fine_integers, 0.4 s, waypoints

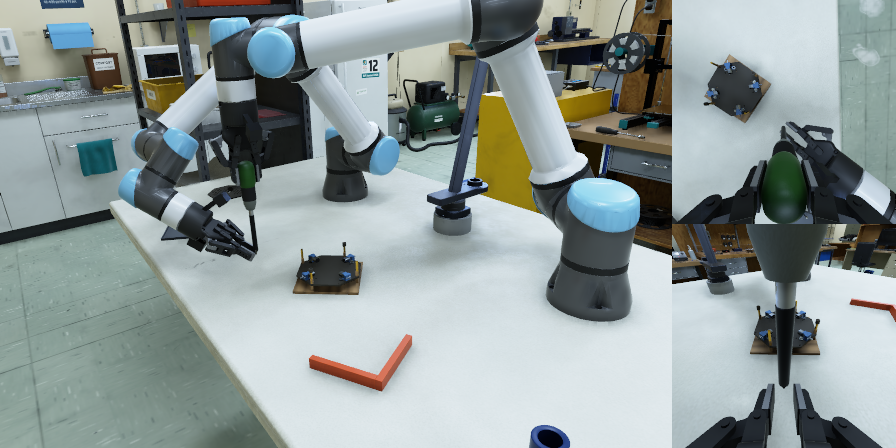R 552 -97 829, -64 53 -55, 64 77 0, 20. L 534 -81 1010, 0 0 -100, 100 -9 0, 36. Camera 917 860 1295, -50 -78 -38, -83 55 -5
55239,-9677,82883,-7339,-20511,-4024,2003,53444,-8119,100962,23201,21126,-2,3619

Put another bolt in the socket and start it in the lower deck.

55234,-9679,82842,-7312,-20511,-3971,1672,53339,-7916,102216,23195,21120,-3,2644
